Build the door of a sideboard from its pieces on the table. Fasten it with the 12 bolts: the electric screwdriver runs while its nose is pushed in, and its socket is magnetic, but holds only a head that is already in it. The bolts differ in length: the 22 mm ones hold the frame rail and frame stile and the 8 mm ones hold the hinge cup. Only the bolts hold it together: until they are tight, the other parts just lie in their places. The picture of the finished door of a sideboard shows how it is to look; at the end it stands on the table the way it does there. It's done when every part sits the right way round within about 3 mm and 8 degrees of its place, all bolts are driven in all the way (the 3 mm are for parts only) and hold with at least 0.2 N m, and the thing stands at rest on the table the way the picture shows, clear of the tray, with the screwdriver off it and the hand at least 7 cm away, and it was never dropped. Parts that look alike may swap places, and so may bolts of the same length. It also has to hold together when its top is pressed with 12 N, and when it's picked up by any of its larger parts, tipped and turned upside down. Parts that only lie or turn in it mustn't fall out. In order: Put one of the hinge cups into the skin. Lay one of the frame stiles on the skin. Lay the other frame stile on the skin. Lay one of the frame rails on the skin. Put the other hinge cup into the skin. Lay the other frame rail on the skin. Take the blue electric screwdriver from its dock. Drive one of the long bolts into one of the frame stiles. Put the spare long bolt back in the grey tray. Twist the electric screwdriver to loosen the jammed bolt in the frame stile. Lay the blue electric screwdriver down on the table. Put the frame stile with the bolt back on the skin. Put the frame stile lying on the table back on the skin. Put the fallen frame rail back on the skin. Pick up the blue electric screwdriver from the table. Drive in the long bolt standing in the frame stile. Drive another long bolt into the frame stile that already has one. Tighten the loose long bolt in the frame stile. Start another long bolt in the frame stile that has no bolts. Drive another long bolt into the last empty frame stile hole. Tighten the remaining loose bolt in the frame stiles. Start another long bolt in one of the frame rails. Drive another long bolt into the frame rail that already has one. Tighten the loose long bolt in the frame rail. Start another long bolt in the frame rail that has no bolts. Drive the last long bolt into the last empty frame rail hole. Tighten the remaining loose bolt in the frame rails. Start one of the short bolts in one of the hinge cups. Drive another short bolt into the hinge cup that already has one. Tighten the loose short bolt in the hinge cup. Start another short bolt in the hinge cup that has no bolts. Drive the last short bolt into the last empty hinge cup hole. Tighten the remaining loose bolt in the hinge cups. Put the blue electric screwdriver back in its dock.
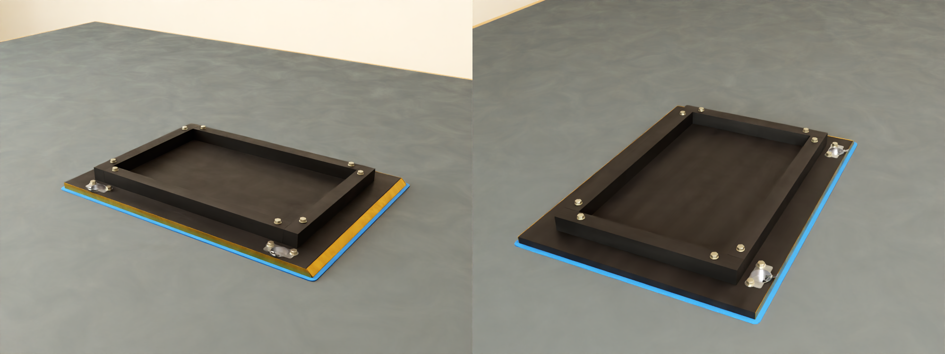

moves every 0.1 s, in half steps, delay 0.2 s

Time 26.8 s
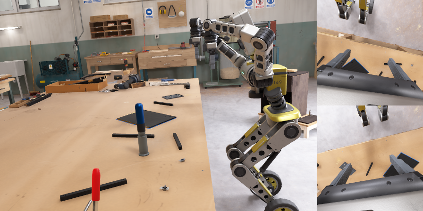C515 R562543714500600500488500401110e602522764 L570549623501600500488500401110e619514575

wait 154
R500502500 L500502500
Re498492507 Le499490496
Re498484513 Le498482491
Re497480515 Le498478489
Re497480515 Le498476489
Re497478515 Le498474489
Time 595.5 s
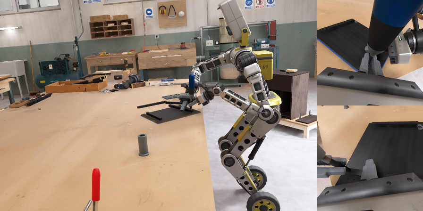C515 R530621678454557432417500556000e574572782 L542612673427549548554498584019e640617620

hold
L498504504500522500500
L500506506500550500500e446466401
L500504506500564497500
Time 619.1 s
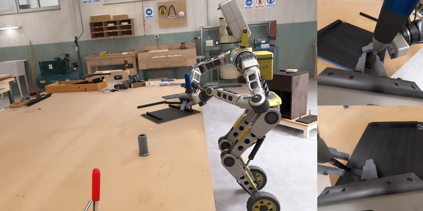C515 R529621678454558433417499556000e573572782 L541612674446551567578500563024e616589581

L499506498499540498500
L500506500499544498500
L503504503502558499500
L503500503503568500500
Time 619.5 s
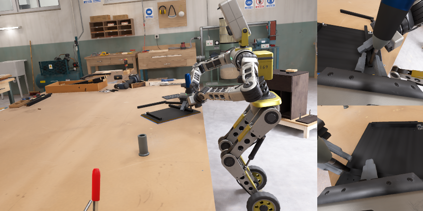C515 R529621678454558433417499556000e574572782 L541613674469551580593500536024e605575576

L504498502503570500500
L504500499500570500500
L504502499500570500500
L504504499499570498500
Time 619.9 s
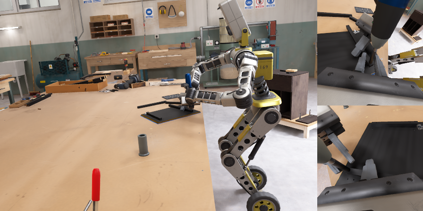C515 R529621678454558433417499556000e574572782 L542613674508550586600500491024e596585584

L503504497499570498500
L500502497499558498500
L500502497499532498500
L500504497498508501476
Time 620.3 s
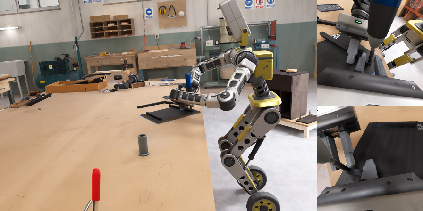C515 R529621678454558433417499556000e574572782 L543612674549550571582500443024e579589599

L499504498498500501500
hold
hold
L497502505503488500500
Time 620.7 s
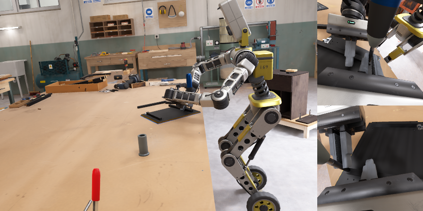C515 R529621678454558433417499556000e574572782 L544612673559551563573500432011e574588604

L497502505503464500500
L495500507503446500500
L495500507503440500500
L495500507503440500500
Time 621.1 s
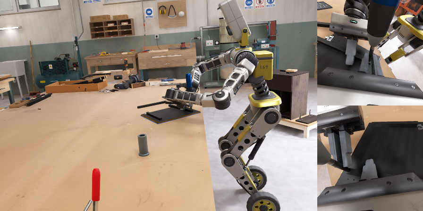C515 R529621678454558433417499556000e574572782 L543612673555551566577499436011e578588600

L495500507502440499500
L492500509502438499500
L490500506503438500500
L487500506501438502500
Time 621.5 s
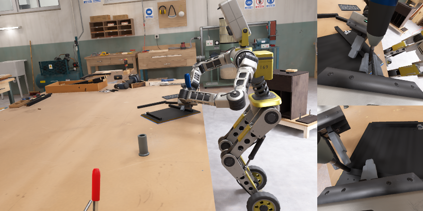C515 R529621678454558433417499556000e573572782 L543612673522551583597500474011e593586587

L485500505501438502500
L484500503501442502500
L483498502503452503500
L484498503504460505500
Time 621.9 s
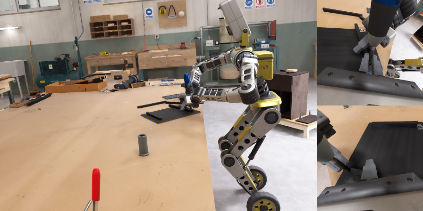C515 R530621678454558433417499556000e573572782 L543612673481552583597499523011e604576577

L484496503503462503500e528536508
L486496502501458504500e553594528
L483496496501450504500
L482496494503460503500
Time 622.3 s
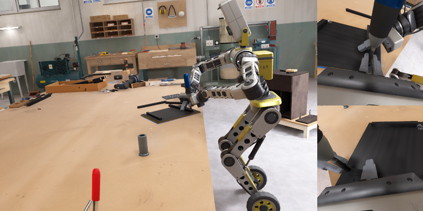C515 R529621678454558433417499556000e574572782 L543612673460552575588499548011e608573575

L483496493500478503500
hold
hold
hold
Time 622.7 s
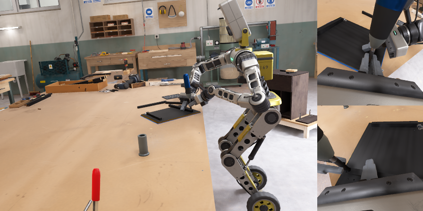C515 R529621678454558433417499556000e573572782 L543612673441552562571498570010e618590582

hold
L482500494
hold
hold
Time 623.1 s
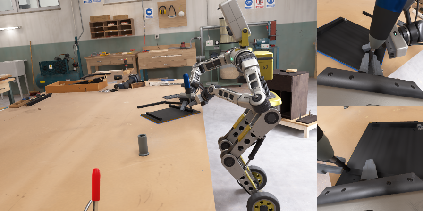C515 R529621678454558433417499556000e573572782 L543611673441552561571498571010e618591582

hold
hold
hold
L485502495498496504514
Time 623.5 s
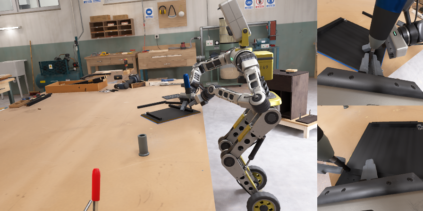C515 R529621678454558433417499556000e573572782 L543611673441552562571498570010e618591582

hold
hold
hold
L497500500500502503500
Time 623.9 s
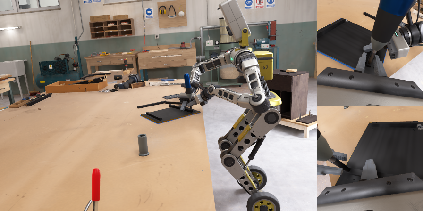C515 R529621678454558433417499556000e573572782 L542611673440551561570499571023e618591582

L497502503500520503500
L500506506500538500500
L500506503499544498500e435394458
L500506500499540498500
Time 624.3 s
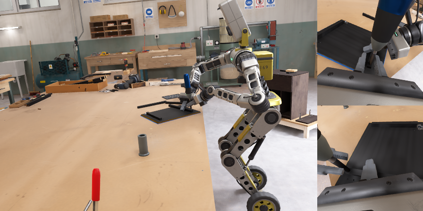C515 R529621678454558433417499556000e573572782 L541611673440550562572500570024e616588581

L497506497500536500500e460446490
L497506500502534499500
L498506501502536499500
L503506503500550500500
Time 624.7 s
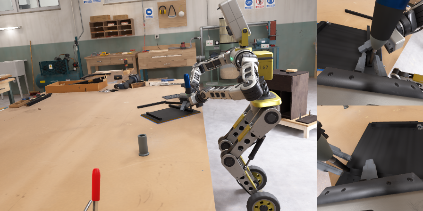C515 R529621678454558433417499556000e573572782 L542613674463551578590500543024e605571575

L503502503500564500500
L503498503502570499500
L504498502502570499500
L506500500500570500500
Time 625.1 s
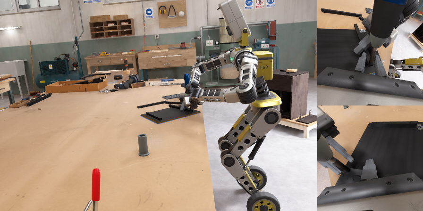C515 R529621678454558433417499556000e573572782 L542613674493551586600500509024e600578579

L504502499500570500500
L504504499500570500500
L504504499499566498500
L502504499497542500500
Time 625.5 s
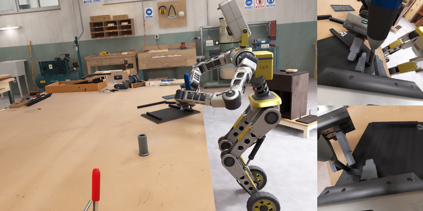C515 R529621678454558433417499556000e573572782 L543612674536550579591500459024e584587592

L499502498498516501476
hold
hold
L494502502500498500500
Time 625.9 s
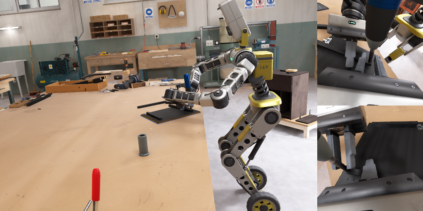C515 R529621678454558433417499556000e573572782 L544613674559550564573500432024e574587603

L493502504501494502500
L493502504501474502500
L490502504503452503500
L490500504504440505500
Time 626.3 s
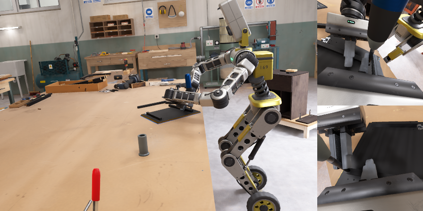C515 R529621678454558433417499556000e573572782 L544613673559550563574498432011e574587603

L490500504504436505500
L489500502503436503500
L486498502503438503500
L486498502502436506500
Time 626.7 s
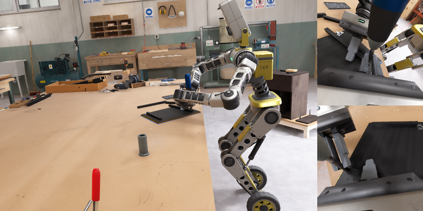C515 R529621678454558433417499556000e573572782 L544613673536551578591498459011e587586590

L484498500501436507500
L485500497500438506500
L482500494498440504500
L485498495500450506500
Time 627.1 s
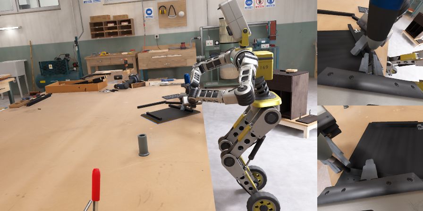C515 R530621678454558433417499556000e573572782 L544612674494551586600498508011e600578579

R502544509 L485498495500460506500
L488498495501468504500
L488498495500466506500e525526502
L486498496500462506500e547574518
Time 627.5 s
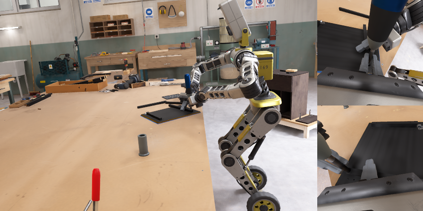C515 R529621678454558433417499556000e573572782 L543612674466552578591497542011e605569575

L485496495498456504500
L486496493500466506500
L485496492498480507500
hold
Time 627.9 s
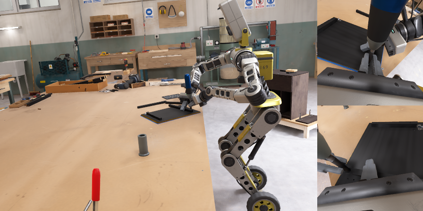C515 R529621678454557433417499556000e574572782 L543612674445552566576497565011e613582578

hold
hold
hold
hold
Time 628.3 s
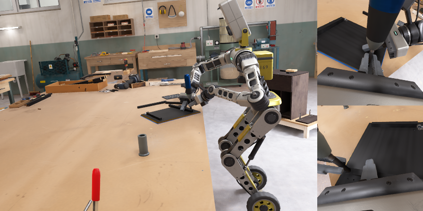C515 R529621678454558433417499556000e574572782 L543612673440551561570498571011e616587580

hold
hold
hold
hold
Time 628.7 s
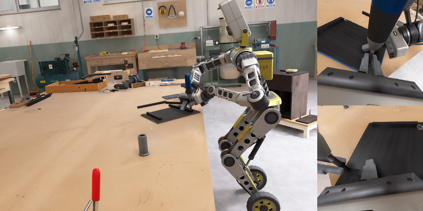C515 R529621678454558433417499556000e574572782 L543612673441551562571497570011e616587580

hold
L486500493497496505514
hold
hold
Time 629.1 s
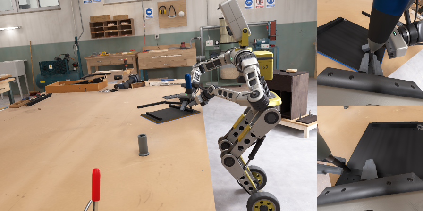C515 R529621678454558433417499556000e574572782 L543612673441551562571497570011e616586580

hold
L498500501498504501500
L500504503498520501500
L500506506500536500500
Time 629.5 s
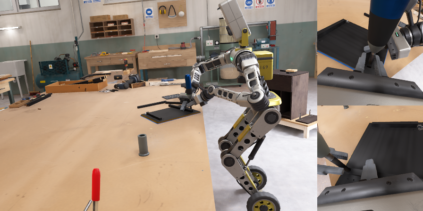C515 R529621678454558433417499556000e574572782 L541611673438550560570499572025e616588580

L498506504499542498500
L497506500499538498500
L497506497500534500500
L499504498502532499500
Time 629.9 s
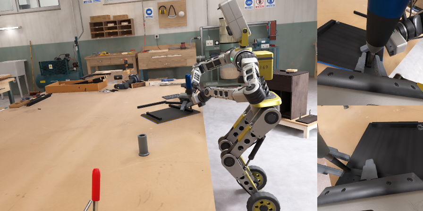C515 R529621678454558433417499556000e574572782 L542612674450551570581500558025e608575576

L500504503502534499500
L501504504500544500500
L501502502500558500500
L501500502502566499500
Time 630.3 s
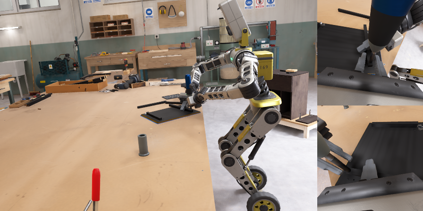C515 R529621678454558433417499556000e574572782 L542613674472551581594500533025e603570575

L504500502503570500500
L504500502500570500500
L504500499500570500500
L503502497499570498500
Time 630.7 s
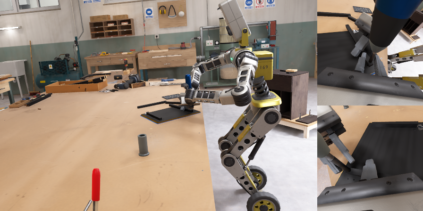C515 R529621678454558433417499556000e574572782 L542613674505550586600500495025e594581583

L502504496499570498500
L500504497497552500500
L500502497498526501475
L500504497
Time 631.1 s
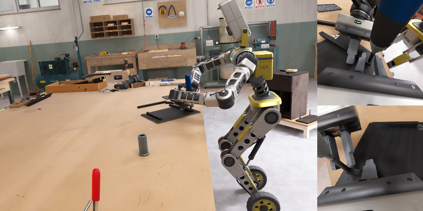C515 R529621678454558433417499556000e574572782 L543612674551550570581500441025e577586599

L499504498499500498500
hold
hold
L494504500498482501500
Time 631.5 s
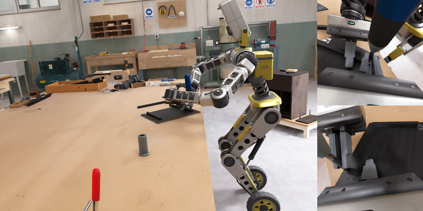C515 R529621678454558433417499556000e574572782 L544612673559550563573500432011e574586602

L493504501498460501500
L492504499500444500500
L490502498500438500500
L490502498498438501500
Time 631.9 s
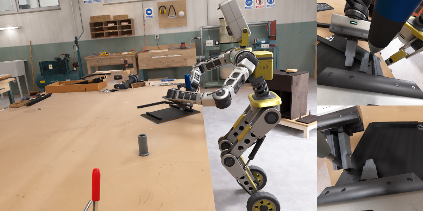C515 R529621678454558433417499556000e574572782 L544612674551550570581500442011e578586598

L489502496498438501500
L488500495500438500500
L489500494498438501500
L489500494498440501500
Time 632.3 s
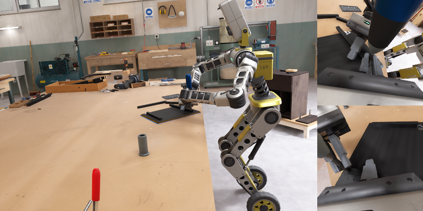C515 R529621678454558433417499556000e574572782 L544612674516550585598499482011e593583585

L488500492497440500500
L489500491497446500500
L492498491498458501500
L493498492500468503500
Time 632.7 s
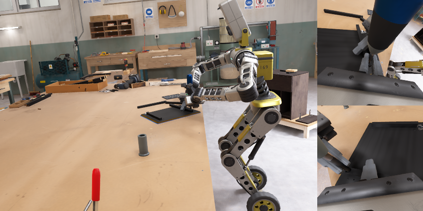C515 R529621678454558433417499556000e574572782 L543612675484550585598499520011e602573576

L493498492501470502500e520508499
L495496494500466500500e535542507
L495496494498460501500e552580521
L493496492498456501500
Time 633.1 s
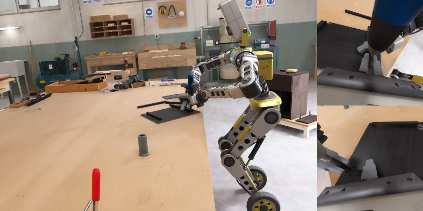C515 R529621678454558432417500556000e574572782 L542612674458550575587499549011e605570575

L494496490500468500500
L493496492
hold
hold
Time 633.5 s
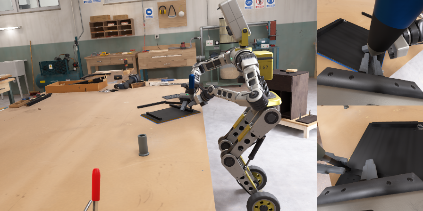C515 R529621678454558432417500556000e574572782 L542612674439551561571499571011e615587580

hold
hold
hold
hold
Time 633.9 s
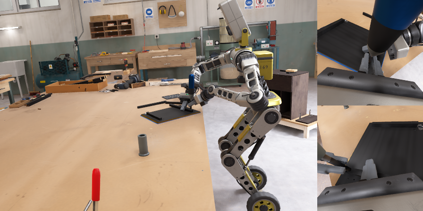C515 R530621678454558432417500556000e574572782 L542612674439551561570499571011e615588581

hold
hold
hold
L495500491498498501514
